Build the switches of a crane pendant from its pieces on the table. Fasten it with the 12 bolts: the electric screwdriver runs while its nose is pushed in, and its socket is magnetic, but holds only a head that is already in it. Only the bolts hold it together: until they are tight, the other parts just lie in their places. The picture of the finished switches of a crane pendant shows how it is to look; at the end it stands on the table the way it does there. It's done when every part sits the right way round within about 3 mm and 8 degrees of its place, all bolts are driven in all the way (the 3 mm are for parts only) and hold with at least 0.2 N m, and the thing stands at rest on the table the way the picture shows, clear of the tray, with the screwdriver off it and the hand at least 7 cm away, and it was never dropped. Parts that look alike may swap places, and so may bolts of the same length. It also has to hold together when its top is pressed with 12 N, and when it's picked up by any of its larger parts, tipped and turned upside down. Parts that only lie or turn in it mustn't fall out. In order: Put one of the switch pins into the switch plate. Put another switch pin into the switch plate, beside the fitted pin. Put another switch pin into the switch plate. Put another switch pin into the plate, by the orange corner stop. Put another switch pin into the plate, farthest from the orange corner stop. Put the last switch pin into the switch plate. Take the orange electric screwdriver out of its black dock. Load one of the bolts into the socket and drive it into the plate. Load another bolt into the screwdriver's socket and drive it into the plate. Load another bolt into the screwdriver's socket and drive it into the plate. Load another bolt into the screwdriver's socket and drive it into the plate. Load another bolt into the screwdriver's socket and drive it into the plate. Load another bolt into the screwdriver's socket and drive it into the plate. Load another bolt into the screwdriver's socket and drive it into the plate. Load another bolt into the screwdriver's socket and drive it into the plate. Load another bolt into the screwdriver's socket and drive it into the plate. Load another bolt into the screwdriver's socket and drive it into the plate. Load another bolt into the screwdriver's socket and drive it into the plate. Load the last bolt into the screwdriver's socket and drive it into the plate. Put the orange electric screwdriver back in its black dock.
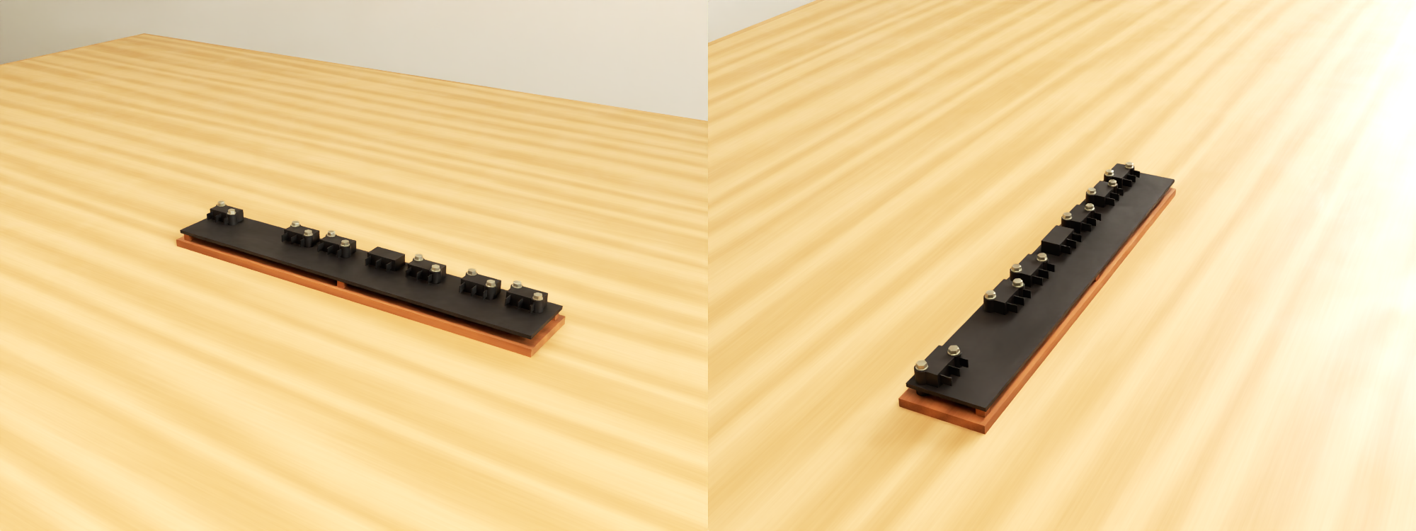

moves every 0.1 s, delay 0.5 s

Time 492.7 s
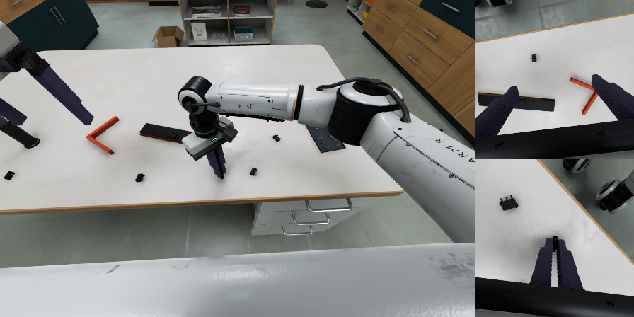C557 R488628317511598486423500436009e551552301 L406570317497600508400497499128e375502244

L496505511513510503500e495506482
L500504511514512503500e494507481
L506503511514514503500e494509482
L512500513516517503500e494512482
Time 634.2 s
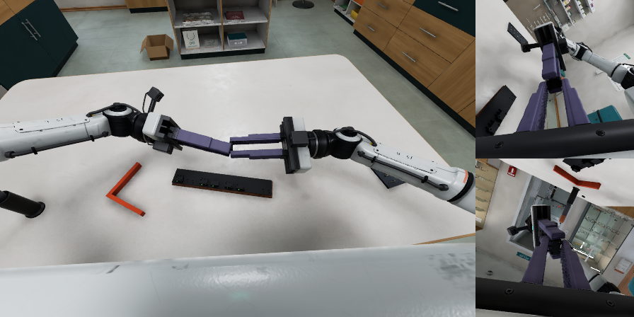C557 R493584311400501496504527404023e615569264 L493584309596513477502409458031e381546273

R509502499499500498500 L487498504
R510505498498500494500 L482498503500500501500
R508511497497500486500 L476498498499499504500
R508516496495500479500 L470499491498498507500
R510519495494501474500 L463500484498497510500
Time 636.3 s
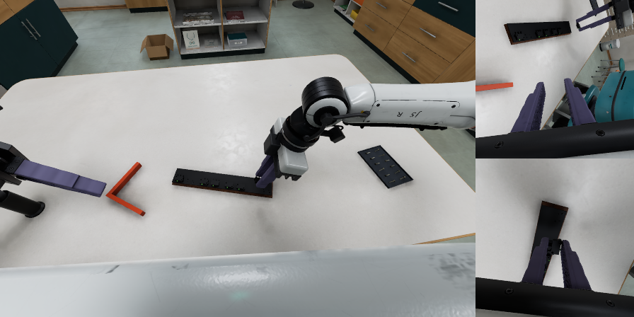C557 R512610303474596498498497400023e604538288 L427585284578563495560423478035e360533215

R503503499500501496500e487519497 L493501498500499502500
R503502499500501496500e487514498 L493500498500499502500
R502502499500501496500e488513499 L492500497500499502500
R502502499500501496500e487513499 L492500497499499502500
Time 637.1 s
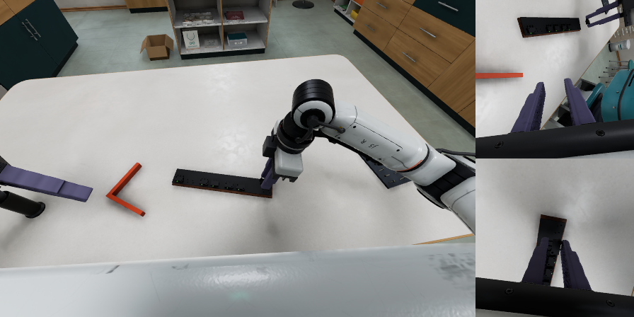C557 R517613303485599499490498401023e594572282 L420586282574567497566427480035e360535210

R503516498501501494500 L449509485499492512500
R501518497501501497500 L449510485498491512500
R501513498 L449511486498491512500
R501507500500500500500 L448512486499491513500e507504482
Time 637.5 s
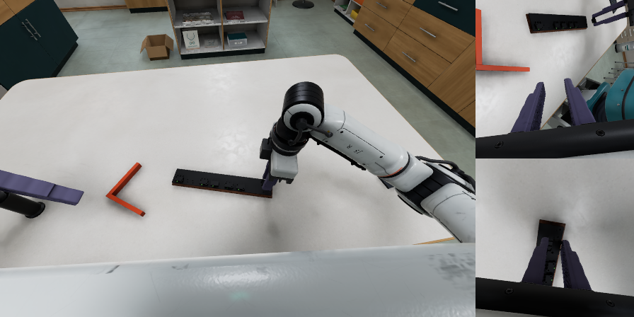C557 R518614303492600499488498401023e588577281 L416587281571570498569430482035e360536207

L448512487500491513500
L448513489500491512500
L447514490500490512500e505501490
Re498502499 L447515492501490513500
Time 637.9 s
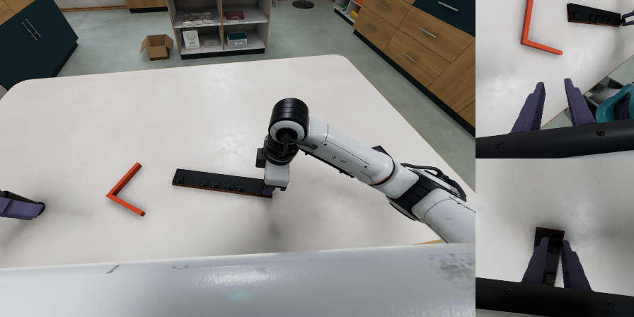C557 R519622302500600500485500401023e585581280 L392591274556582506583444495035e363537197

L447516493501490513500
L447516494501490512500
L446517497502490512500
L446518498502490512500
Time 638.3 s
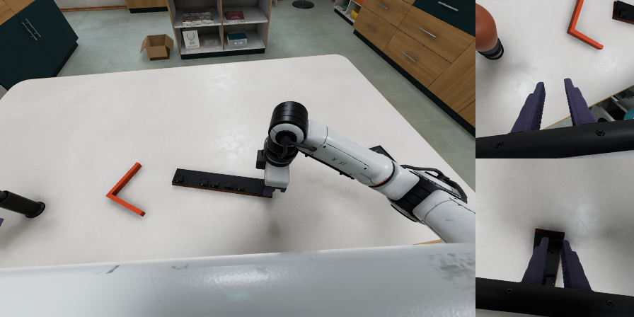C557 R519623302500600500486500401023e586581279 L369596268539591512591460507035e366538189

L447518498503490512500e499502502
L447517498503490512500
L448516497504490512500
L453516498504491511500e499504504
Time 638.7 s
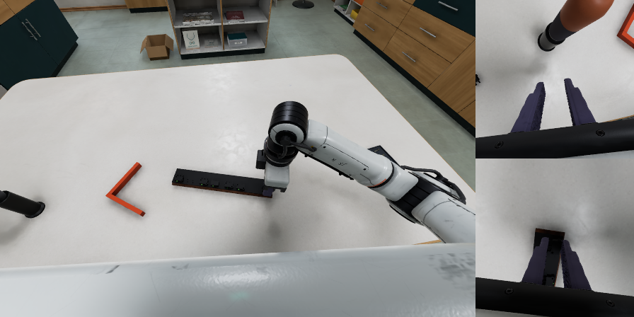C557 R519623302500600500486500401023e586582279 L349602266522596518595474519035e368539187

L463516498503492509500
L475516499502495506500
L488517499501497504500
L496515501501499502500
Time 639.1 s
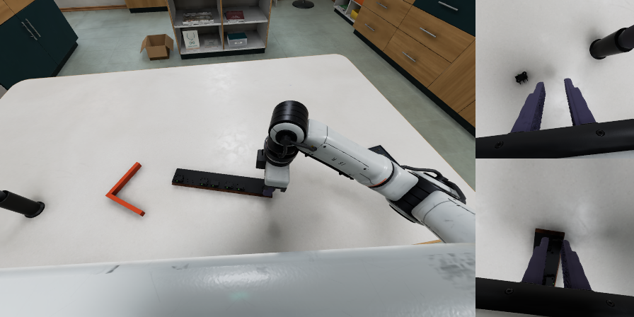C557 R519623302500600500486500401023e586582279 L325609264503597523594489533035e367538188

L499511501
L500506500
L500502500
hold
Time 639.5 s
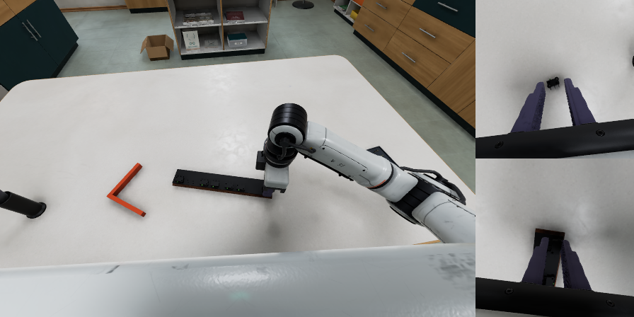C556 R522626306500600500485500401023e589584282 L312620268488596527590499543035e369542195

hold
hold
hold
hold
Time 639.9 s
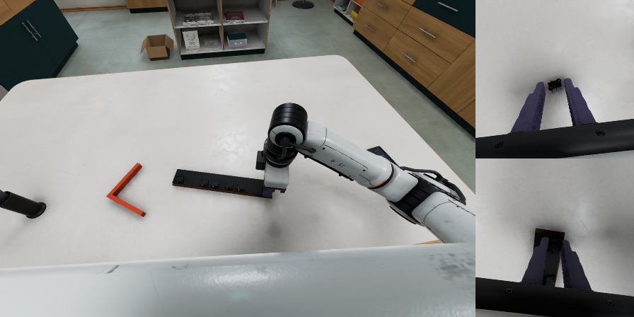C556 R522626306500600500485500401023e589584282 L310625268487595527590500544035e369542195

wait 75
R500501500
R500502500
R500503500
R500504500
R500503500
R500503500
R501503500
R500504500
hold
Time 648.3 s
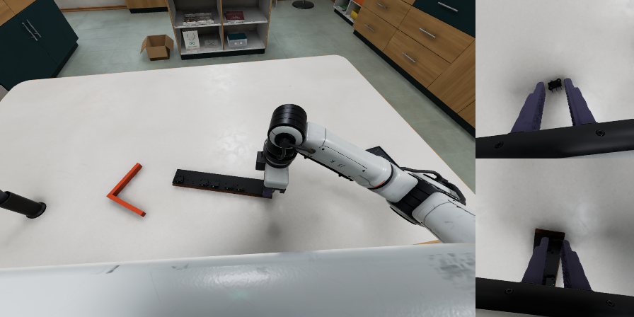C556 R522626306500600500485500401023e589584282 L310625268487595527590500544035e369542195

R500503500
hold
hold
hold
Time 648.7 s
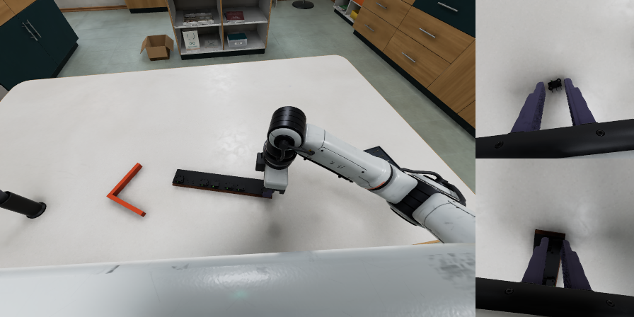C556 R523628306500600500485500401023e589584282 L310625268487595528590500544035e369543195

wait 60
L500501500
L500503501
L499506502
L498509503
L498510503
L499510503e498504504
L499508502
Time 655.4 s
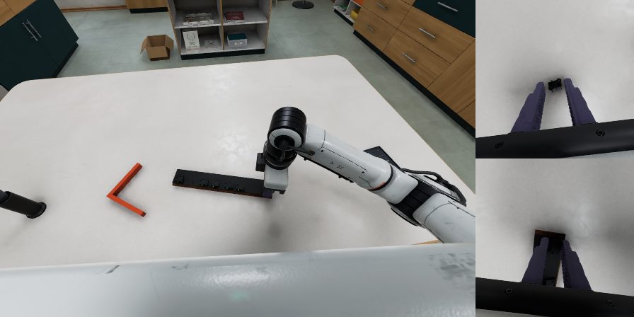C556 R523628306500600500485500401023e589584282 L310625268487595528590500544035e369543195

L500504501
L500501501
hold
hold
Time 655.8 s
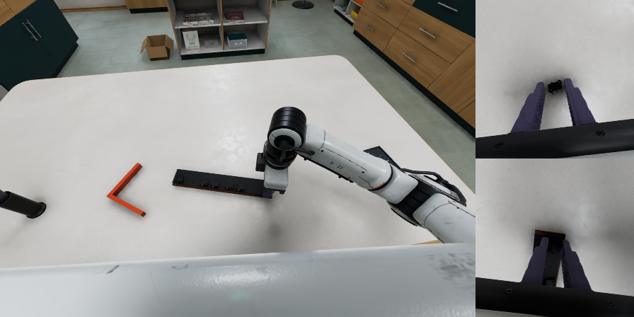C556 R523628306500600500485500401023e589584282 L310628269487595528590500544035e368543198

L500500500500500500466
hold
hold
hold
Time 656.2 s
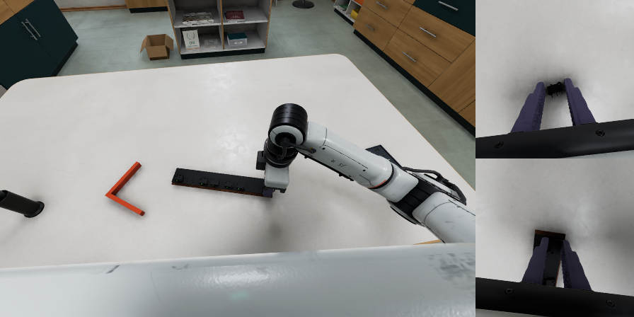C557 R519624302500600500486500401023e586582278 L307627265486595527590500544035e365540194

hold
hold
hold
hold
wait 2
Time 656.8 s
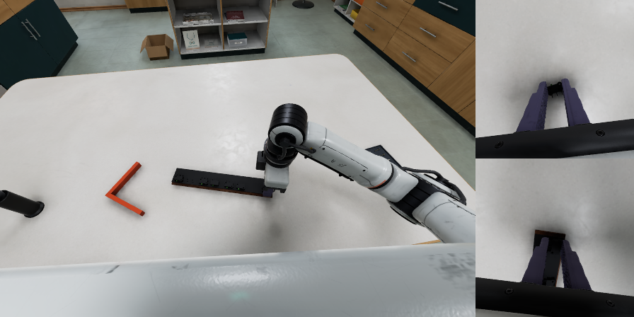C557 R519624302500600500486500401023e586582278 L306627265486595528590500544026e365540194

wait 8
R500503500500500500515
R500503500500500500509
hold
hold
hold
hold
hold
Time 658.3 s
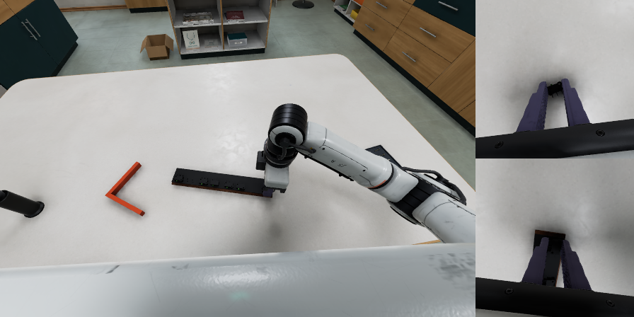C557 R519624302500600500486500401023e586582278 L307627265487595528590500544026e365540194

R500497500 L500497500
R500493500500500500505 L500493501
R499487500 L501486501
R499483500500498501500 L504481500500499499500
R499483501500495505500 L511480500500498497500
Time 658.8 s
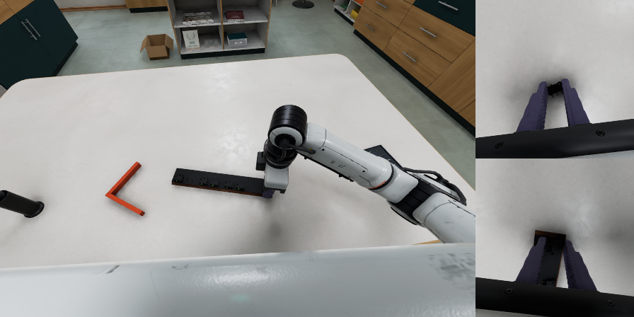C557 R519625302500600500486500401032e586582278 L306627265487595527590500544026e365540194

R497485503500492511505e521486498 L521481500500496494500
R494485504500487517497 L535482501499493490500e505501489
R493485505502483522500e535490482 L546483501499492487500
R492484505504482525500 L551483502499491485500e505501490
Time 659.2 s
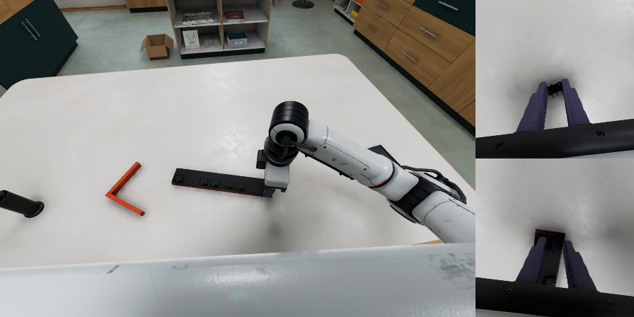C557 R519622302500600500486500401032e585582279 L307624265486595528590500544026e365539193

R492482506506482525500 L553482503498491484500
R492483506507482525500 L554483504497491485500
R492482507509483526500 L555483505497491485500e503500496
R493482506510485526500e518503470 L555483506497490485500
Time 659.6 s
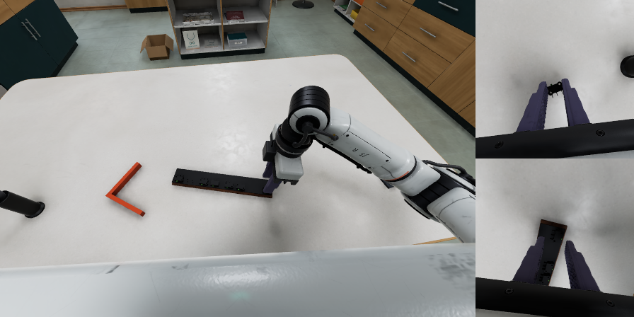C557 R518615303485599499499499400037e593578279 L316616265493596527586493550026e367539189

R494481505512486526500 L554483507496490485500
R494480505513487526500 L553484507495491485500
R494478505515488526500 L553484507495492485500
R495480505516490525500 L554485508494492485500
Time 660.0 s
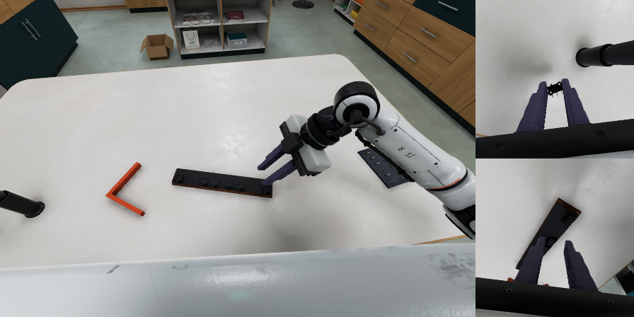C557 R514607306450586498525512404034e606576268 L339608266510597524575477562026e369538184

R495480506517492525500e487523482 L554485509494491485500e495499508
R495479506517493526500 L554487511493491485500
R495480505517495525500 L553488512493492486500
R494482504516497522500 L552490512492492486500e493498515
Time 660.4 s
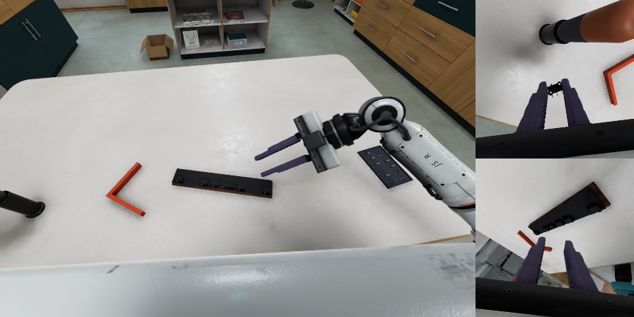C557 R512599308421561496535540415034e612579256 L362600269526594521559467574026e369539184

R491486503513498518500 L552491512492492486500
R485491502508499511500 L551492513492493487500
R481497500503500505500 L551492514491493487500e492498523
R480499499e489508503 L552491516491493487500
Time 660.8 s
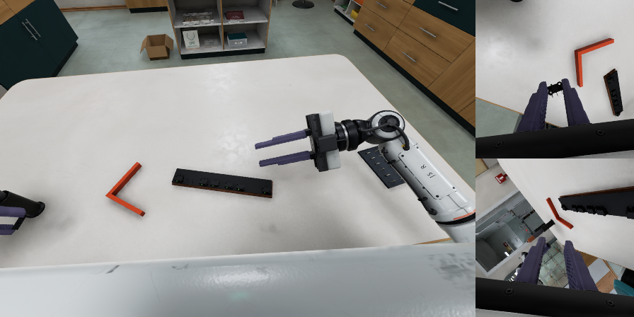C557 R509590311404527496523571434034e607588248 L386594272544588517540464584026e367538187

R482501499 L551492518491493487500e491496531
R489500500 L551494518490493487500
R495499499 L550495519490493488500
R498500499 L549496519489494488500
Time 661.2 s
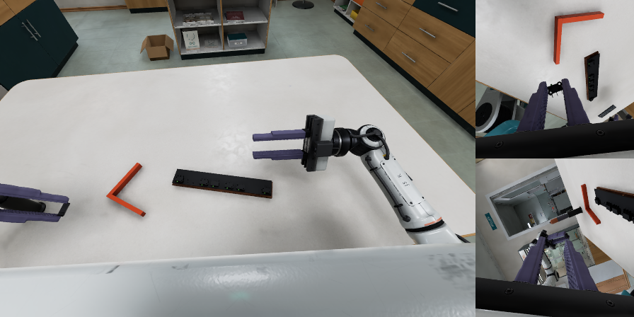C557 R506584312400502495504586448034e597596246 L406591277557581513525468591026e364536195

L549496520489495488500
L549498522489495488500
L550499522489495488500
L550499522488495489500
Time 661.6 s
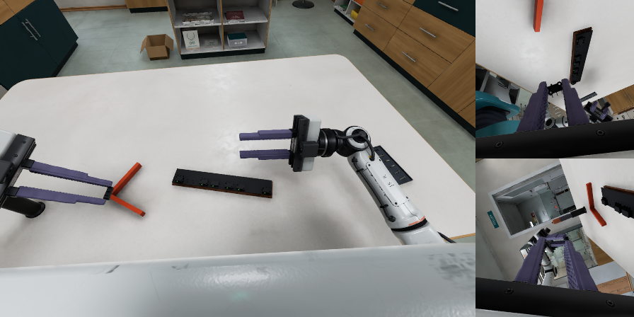C557 R498583312400500495502586450034e593598247 L429587284570571508510479597026e360534209

L549498523488495489500
L549498524488496489500
L549499524488497489500e522510549
L545499523489497490500
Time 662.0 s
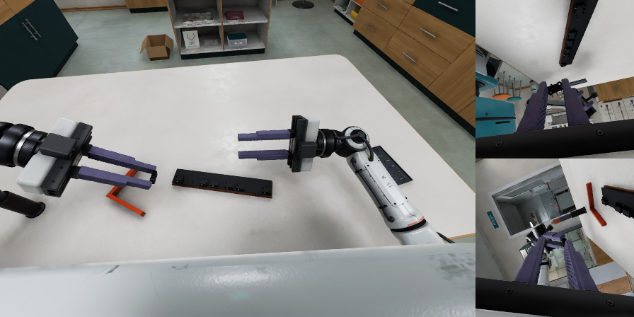C557 R497584312400500496502586450034e593598247 L454585293583556502499498600026e360533230

L537499519490497492500
L523500513494498495500
L511500508498499497500
hold
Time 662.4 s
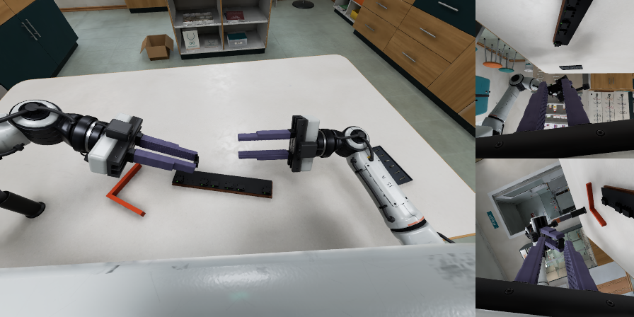C557 R497584312400500496502586450034e593598247 L473584301590543498495515599026e366535252

hold
hold
hold
hold
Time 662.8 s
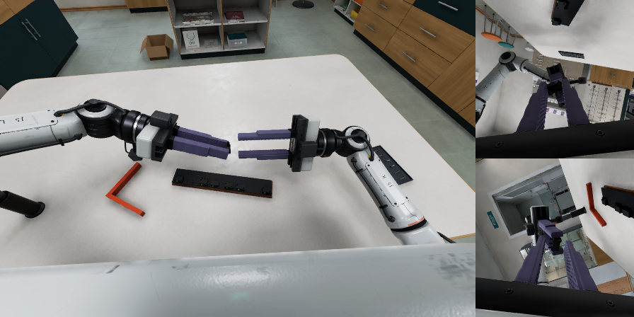C557 R498583312400500496502586450034e593598247 L492584310595530494496533594026e375540267

hold
hold
hold
hold
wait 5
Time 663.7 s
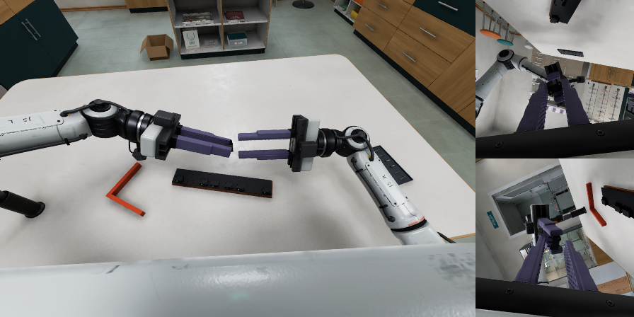C557 R498583312400500496502586450034e593598247 L493583311596529494496534594026e375540267

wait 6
R499500500
R497500500
R495500500
R493500499499499499500
R491500499
R491500500499500499500
R494500500499500499500
R497500500
R498500500
